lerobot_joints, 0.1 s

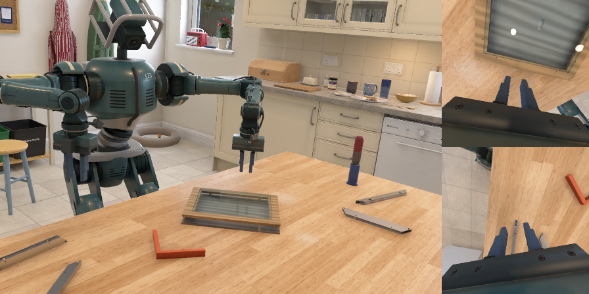R joints 103 66 -101 106 -84 90 -87, 435 -328 182, 0 1 -100, 81 59 0, 34. L joints 93 53 -100 98 91 -82 2, 479 267 122, 1 0 -100, -69 -73 0, 22. Torso joints 345. Base. Camera 1543 -730 614, -74 61 -28, 62 78 7
{"right_j1.pos": 103.2, "right_j2.pos": 66.3, "right_j3.pos": -100.9, "right_j4.pos": 106.1, "right_j5.pos": -84.2, "right_j6.pos": 89.5, "right_j7.pos": -86.9, "right_grip.pos": 31, "left_j1.pos": 93.0, "left_j2.pos": 52.7, "left_j3.pos": -99.6, "left_j4.pos": 98.0, "left_j5.pos": 90.7, "left_j6.pos": -82.4, "left_j7.pos": 1.7, "left_grip.pos": 20, "t1.pos": 345.2, "forward.pos": 0.0, "left.pos": 0.0, "turn_left.pos": 0.0}

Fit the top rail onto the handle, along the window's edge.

{"right_j1.pos": 99.2, "right_j2.pos": 67.2, "right_j3.pos": -102.4, "right_j4.pos": 100.5, "right_j5.pos": -87.1, "right_j6.pos": 85.5, "right_j7.pos": -85.0, "right_grip.pos": 31, "left_j1.pos": 93.4, "left_j2.pos": 57.6, "left_j3.pos": -99.5, "left_j4.pos": 101.1, "left_j5.pos": 90.5, "left_j6.pos": -83.2, "left_j7.pos": -0.1, "left_grip.pos": 20, "t1.pos": 345.2, "forward.pos": 0.0, "left.pos": 0.0, "turn_left.pos": 0.0}
